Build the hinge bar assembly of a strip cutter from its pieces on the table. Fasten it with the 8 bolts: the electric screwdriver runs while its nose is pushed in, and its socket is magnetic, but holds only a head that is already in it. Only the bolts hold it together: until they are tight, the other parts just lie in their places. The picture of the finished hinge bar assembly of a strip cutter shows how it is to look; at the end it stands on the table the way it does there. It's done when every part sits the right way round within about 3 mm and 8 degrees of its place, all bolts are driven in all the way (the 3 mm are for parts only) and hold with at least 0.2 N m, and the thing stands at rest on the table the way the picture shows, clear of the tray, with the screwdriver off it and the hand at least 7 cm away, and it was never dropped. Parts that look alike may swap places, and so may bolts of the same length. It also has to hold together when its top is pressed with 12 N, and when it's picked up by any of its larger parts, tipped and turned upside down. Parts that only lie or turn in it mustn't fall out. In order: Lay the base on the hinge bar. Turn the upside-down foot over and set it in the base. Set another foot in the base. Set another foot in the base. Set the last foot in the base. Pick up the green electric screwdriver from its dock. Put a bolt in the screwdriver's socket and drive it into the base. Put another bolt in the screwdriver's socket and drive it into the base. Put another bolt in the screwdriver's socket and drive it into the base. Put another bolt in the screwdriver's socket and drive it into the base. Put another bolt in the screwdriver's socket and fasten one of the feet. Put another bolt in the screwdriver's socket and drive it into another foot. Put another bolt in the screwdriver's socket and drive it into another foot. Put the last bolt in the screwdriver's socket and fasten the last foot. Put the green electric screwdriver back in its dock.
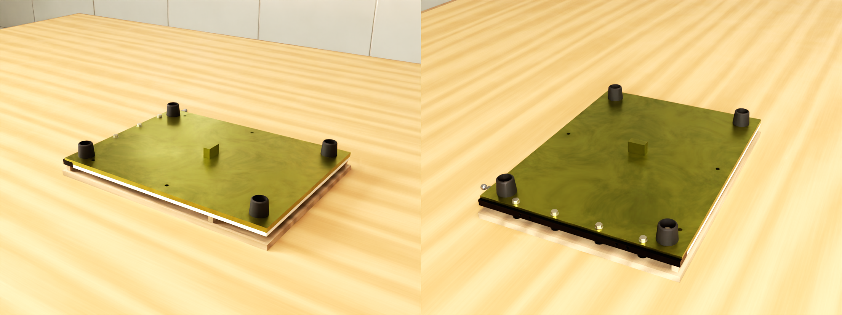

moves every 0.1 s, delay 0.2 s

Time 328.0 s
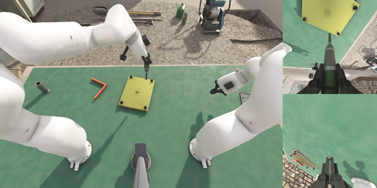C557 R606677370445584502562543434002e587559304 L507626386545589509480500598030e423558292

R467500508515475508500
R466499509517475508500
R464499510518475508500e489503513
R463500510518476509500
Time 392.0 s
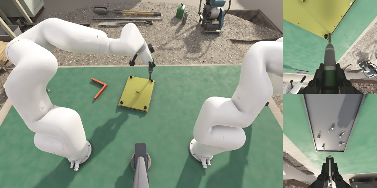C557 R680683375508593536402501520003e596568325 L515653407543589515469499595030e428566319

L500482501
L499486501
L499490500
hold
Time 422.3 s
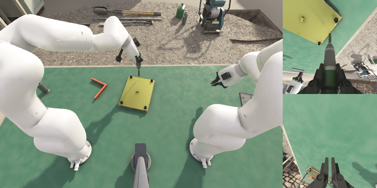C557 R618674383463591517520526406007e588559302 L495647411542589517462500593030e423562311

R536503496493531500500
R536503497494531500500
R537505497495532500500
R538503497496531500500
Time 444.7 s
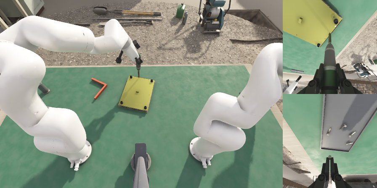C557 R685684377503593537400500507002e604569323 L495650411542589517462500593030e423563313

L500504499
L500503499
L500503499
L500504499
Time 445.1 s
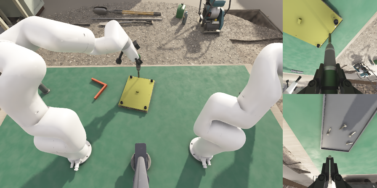C557 R685684377503593537400500507002e604569323 L495652411542589518462500593030e423563314

L500505499
L500506499e497501504
L499507498
hold
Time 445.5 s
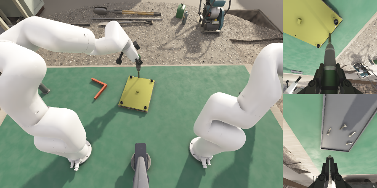C557 R685684377503593537400500507002e604569323 L495652411542589518462500593029e423563314

hold
L500506499
hold
L499507499
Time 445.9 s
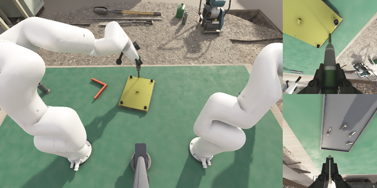C557 R685684377503593537400500507002e604569323 L495653411542589518462499593029e423563314

hold
L499506499
hold
hold
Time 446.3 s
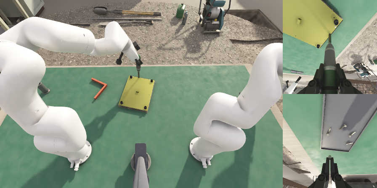C557 R685684377503593537400500507002e604569323 L495653411542589518462500593030e423563314

hold
hold
hold
L499506499
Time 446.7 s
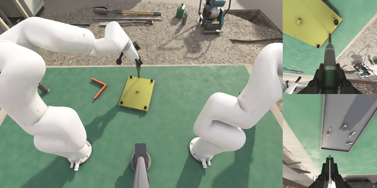C557 R685684377503593537400500507002e604569323 L495653411542589518462500593030e423563314

hold
hold
L499506499
L499507499
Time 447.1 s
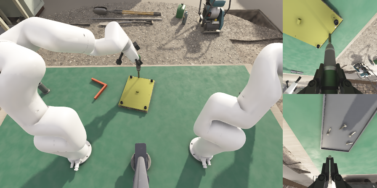C557 R685684377503593537400500507002e604569323 L495653411542589518462500593030e423563314

hold
hold
hold
hold
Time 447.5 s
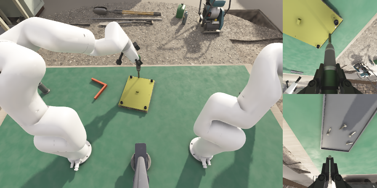C557 R685684377503593537400500507002e604569323 L495653411542589518462500593030e423563315

hold
L499506498
hold
hold
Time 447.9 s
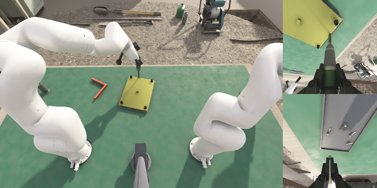C557 R685684377503593537400500507002e604569323 L495653411542589518462500593030e423563315

L499506499
hold
L500507499
hold
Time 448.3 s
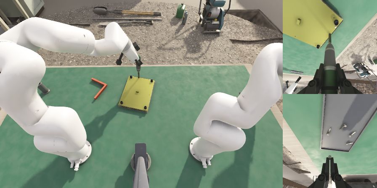C557 R685684377503593537400500507002e604569323 L495654411542589518462499593030e423563314

hold
L499506499
hold
L499506499
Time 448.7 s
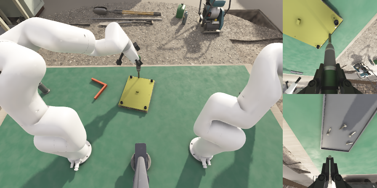C557 R685684377503593537400500507002e604569323 L495654411542589518462499593030e423563315

hold
L498506499
hold
hold
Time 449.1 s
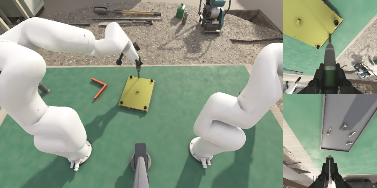C557 R685684377503593537400500507002e604569323 L495654411542589518462500593030e423563315

hold
hold
hold
hold
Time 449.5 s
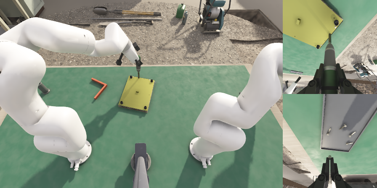C557 R685684377503593537400500507002e604569323 L495654411543589518462500593030e423563315

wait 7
L499505499500499501500
L499504499500498501500
L499502500500497500500
L498501500499496500500
L500499500
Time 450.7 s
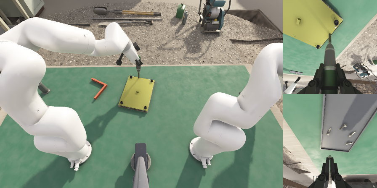C557 R685684377503593537400500507002e603569323 L495654411542589519460499592030e423563314

L501498500500498501500
L500495500
L500492500
L500486500
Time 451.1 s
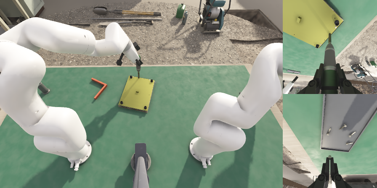C557 R685684377503593537400500507002e604569323 L495653411541589520457500590029e423563314

L500484500
L500487501
L500492500
L500495500
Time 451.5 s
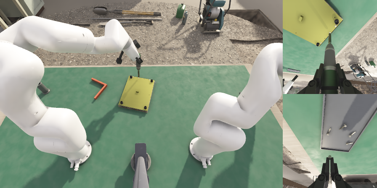C557 R685684377503593537400500507002e604569323 L495648411541589520457500590029e423562312

hold
hold
hold
L500499500
hold
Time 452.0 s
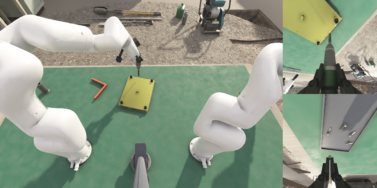C557 R685684377503593537400500507002e604569323 L495647411541589520457500590029e423562311

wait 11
R499498500500498500500 L500496500
R499494500500495499500 L500492500500501500500
R496490500500489498500 L501485498500503500500
R491488500500483498500 L503479493500505500500
R483489501500477497500 L507475485500506500500
R475491502500472496500 L512474477500507500500
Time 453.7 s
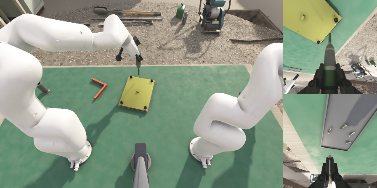C557 R683681377500593538400503495002e603567320 L495643411541589519459500591029e423561309

R468494502500470496500 L516477470500508500500
R463496502501470496500 L519480464500509500500
R462498502503470496500 L518483464500508500500
R460501502503469497500 L516486469500507500500
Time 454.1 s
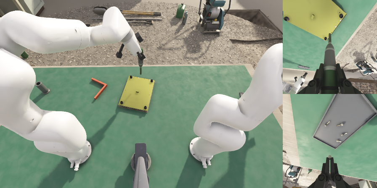C557 R672677377491593536411509455002e599564314 L501632400543589514470500595029e423559299

R460500501504470497500 L512488477500505500500
R460498501505469497500 L508492483499504500500
R462498501505470497500 L504495491
R460499502506470497500
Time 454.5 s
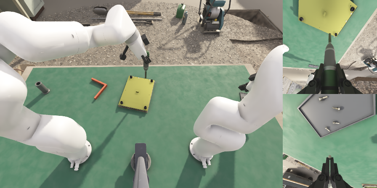C557 R654677378479592534441517421002e595561308 L508627387544589510479499598029e423558293

R460499503507470497500
R462498502508470498500
R462498502509470498500
R462499501510471498500
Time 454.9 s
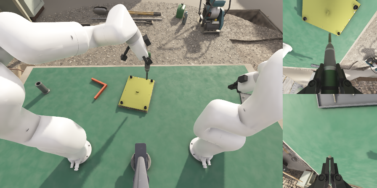C557 R638676379469590531483527405002e592559303 L508626386544589509480500598029e423558292

R461499501510472498500
R459499501511471498500
R460499503512471499500
R462500503513472499500
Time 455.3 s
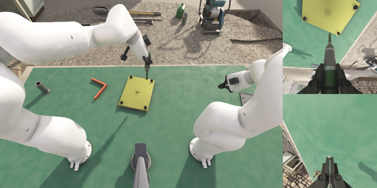C557 R621676379459586528525541412002e589558300 L508626386545589509480500598029e423558292

R462500502513473499500
R461500502514472499500
R461500502515472500500
R462500503515474500500
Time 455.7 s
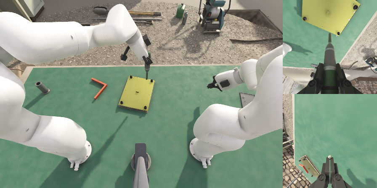C557 R604676380449582525559555440002e587558299 L508626386545589509480500598029e423558292

R463500503516474500500
R463501502517474500500
R463500502518475501500
R462499501518475501500
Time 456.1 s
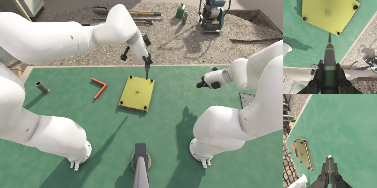C557 R587676381440577521575564482002e586558299 L508626386545589509480500598029e423558292

R463499501518476501500
R460499500519476501500
R460499501520476502500
R462500502520477502500
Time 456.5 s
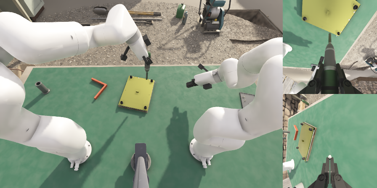C557 R571676382432571517572563528002e584558301 L508626386545589509480500598029e423558292

R461500502521478502500
R461498502522478502500
R460498501523478503500
R462498502523479504500
